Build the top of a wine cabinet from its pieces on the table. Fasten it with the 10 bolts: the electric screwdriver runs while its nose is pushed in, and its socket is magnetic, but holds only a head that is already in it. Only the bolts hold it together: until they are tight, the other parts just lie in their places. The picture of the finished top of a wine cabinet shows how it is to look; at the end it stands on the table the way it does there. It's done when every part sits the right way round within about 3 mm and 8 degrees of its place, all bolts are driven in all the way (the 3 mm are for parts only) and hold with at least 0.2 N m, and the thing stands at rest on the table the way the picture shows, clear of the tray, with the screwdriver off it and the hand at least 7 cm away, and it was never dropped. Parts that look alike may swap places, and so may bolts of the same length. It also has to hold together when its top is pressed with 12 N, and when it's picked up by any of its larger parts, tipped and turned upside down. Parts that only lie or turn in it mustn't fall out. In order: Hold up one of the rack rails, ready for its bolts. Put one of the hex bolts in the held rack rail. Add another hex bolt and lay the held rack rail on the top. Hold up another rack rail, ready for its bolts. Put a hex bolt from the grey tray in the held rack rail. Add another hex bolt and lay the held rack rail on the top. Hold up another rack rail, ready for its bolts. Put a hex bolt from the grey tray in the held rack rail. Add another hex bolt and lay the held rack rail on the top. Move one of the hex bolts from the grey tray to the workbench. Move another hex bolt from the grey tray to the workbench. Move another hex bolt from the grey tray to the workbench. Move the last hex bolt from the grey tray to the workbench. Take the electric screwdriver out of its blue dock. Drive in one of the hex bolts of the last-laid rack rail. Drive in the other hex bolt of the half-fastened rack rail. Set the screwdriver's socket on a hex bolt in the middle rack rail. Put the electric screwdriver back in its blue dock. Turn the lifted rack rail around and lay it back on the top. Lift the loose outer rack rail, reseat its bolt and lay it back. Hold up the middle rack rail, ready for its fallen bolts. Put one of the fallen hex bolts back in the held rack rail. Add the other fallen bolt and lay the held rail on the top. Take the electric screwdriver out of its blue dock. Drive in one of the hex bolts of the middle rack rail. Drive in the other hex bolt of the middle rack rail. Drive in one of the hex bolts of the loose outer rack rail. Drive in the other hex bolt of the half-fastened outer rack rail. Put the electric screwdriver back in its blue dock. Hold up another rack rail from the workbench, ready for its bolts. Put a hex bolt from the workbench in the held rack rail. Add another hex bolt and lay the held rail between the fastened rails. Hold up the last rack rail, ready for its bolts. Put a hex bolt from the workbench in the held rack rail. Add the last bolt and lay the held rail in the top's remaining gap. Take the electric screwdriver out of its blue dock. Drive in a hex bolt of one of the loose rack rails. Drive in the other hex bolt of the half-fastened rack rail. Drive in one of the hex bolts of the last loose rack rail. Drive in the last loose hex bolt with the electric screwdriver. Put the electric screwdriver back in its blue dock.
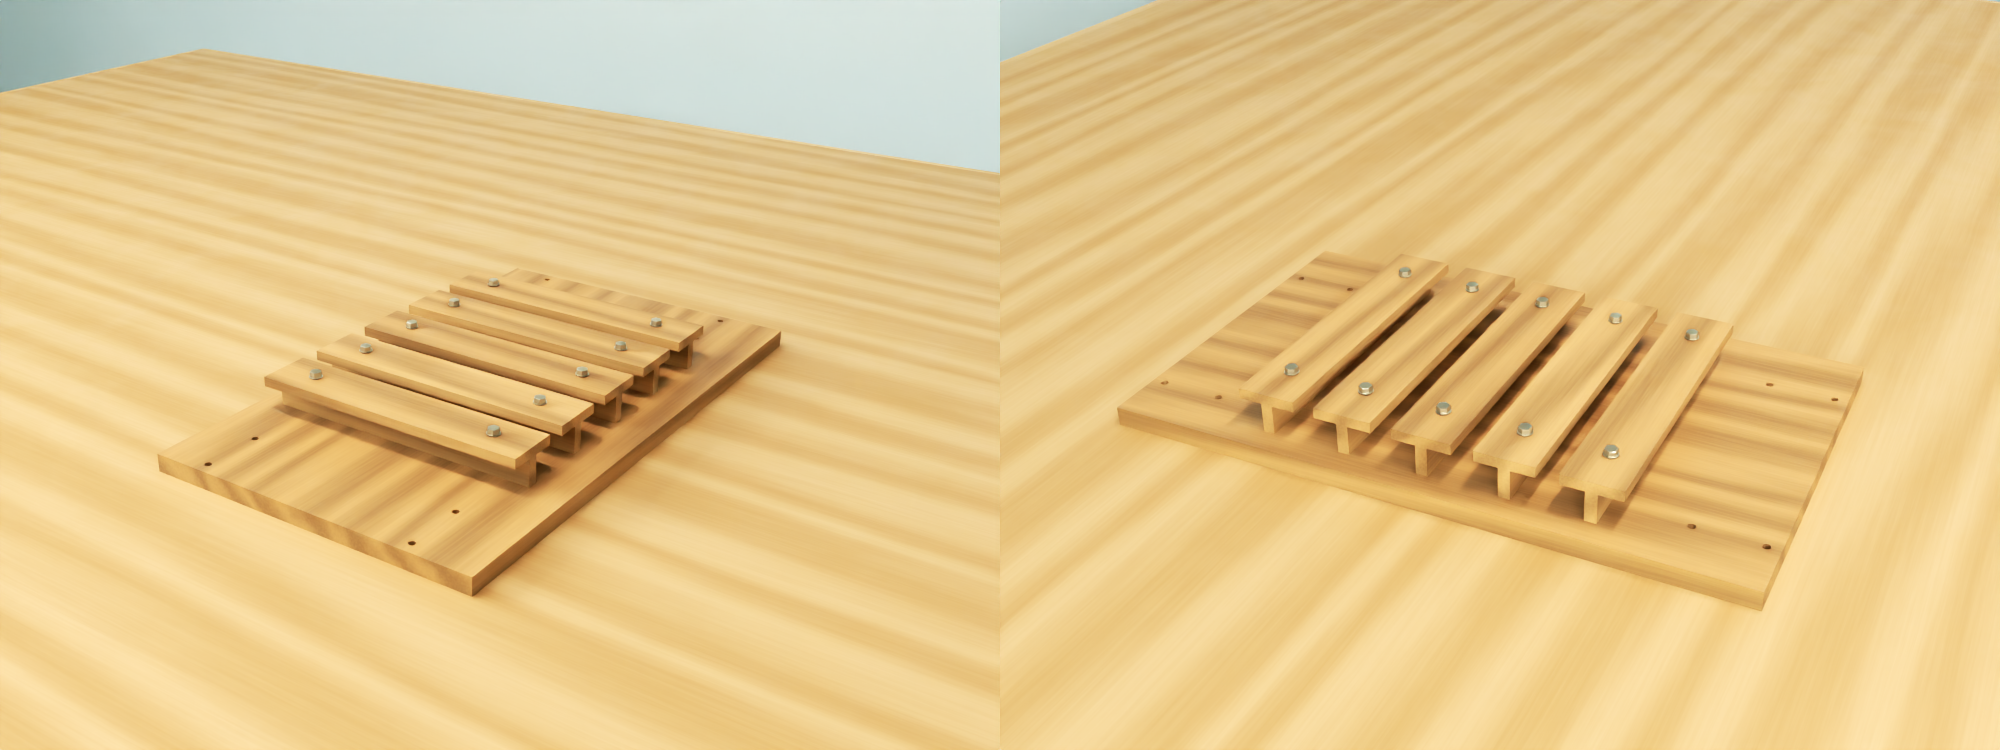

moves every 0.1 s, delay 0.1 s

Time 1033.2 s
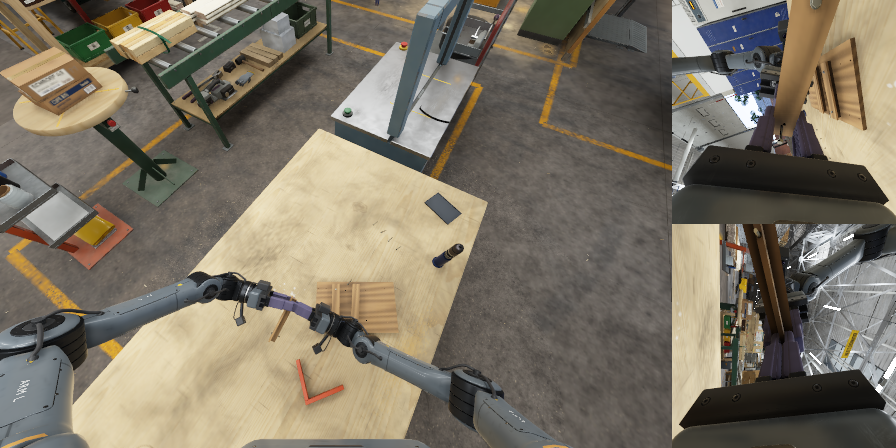C564 R459687274411476538505411455005e573647220 L464687273596519479492588546028e373606244 E500564

R499498501
R500499501
R500499500
R501499500
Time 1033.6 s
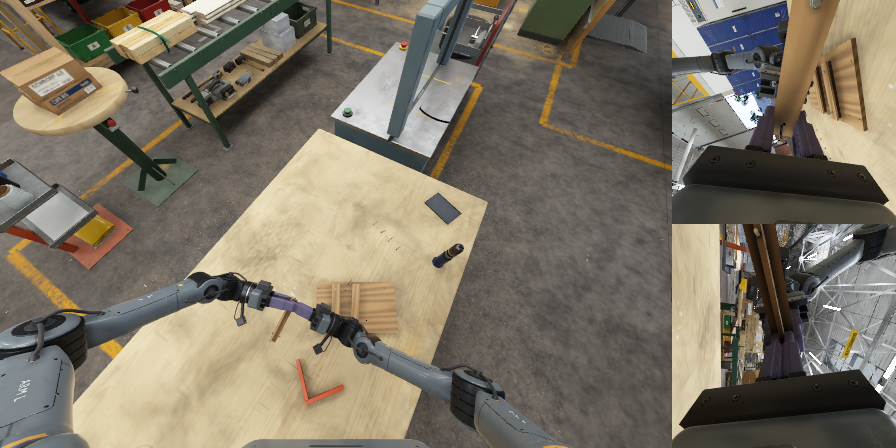C564 R460687274411476538505411455005e574647219 L465687273596519479492588546028e373606244 E500564

hold
hold
hold
hold
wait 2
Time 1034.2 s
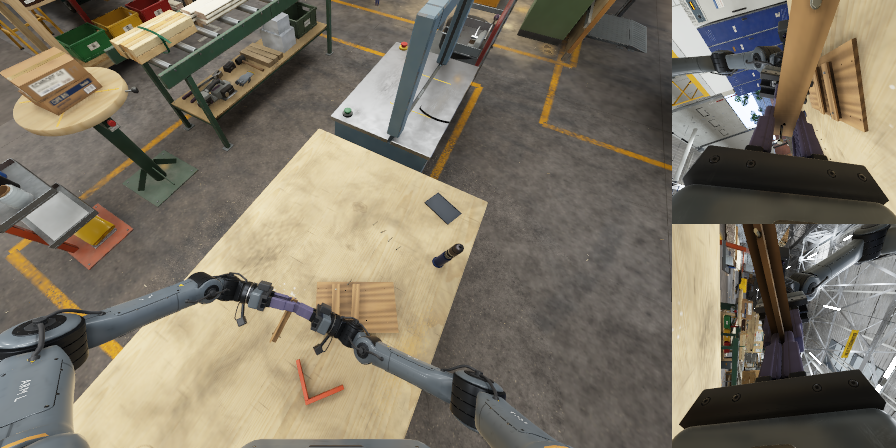C564 R460687274411476538505411455005e574647219 L465687272596519479492588546028e373606244 E500564

hold
hold
hold
hold
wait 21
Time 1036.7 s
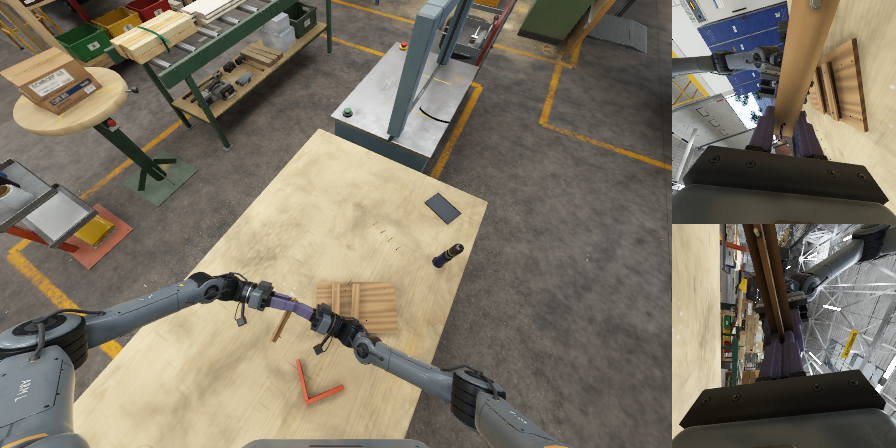C564 R460687273411476538505411455005e574647219 L465687272596519479493588546028e374606244 E500564

hold
hold
hold
hold
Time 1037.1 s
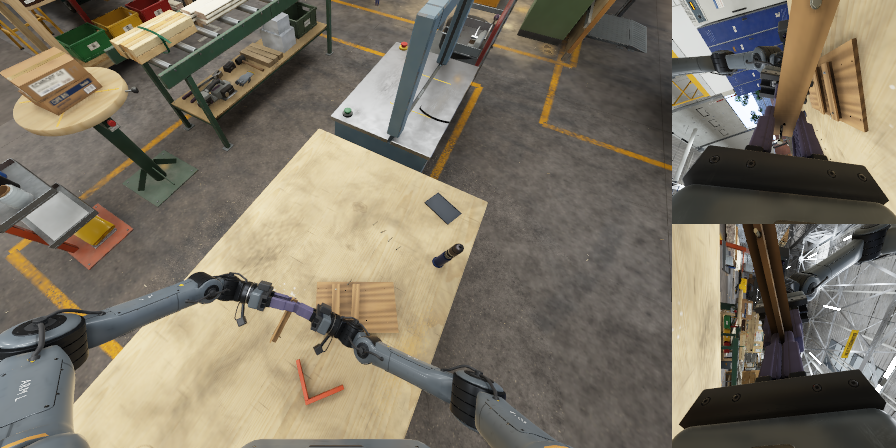C564 R460687273411476538505411455005e574647219 L465687272596519479493588546028e374606244 E500564

hold
hold
hold
hold
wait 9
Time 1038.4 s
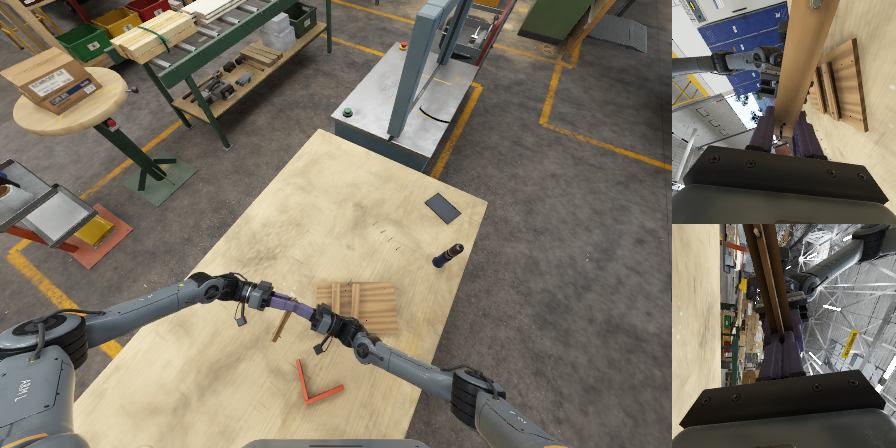C564 R460687273411476538505411455005e574647219 L465687272596519479493588546028e374606244 E500564

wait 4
L500501498499501500515
hold
hold
hold
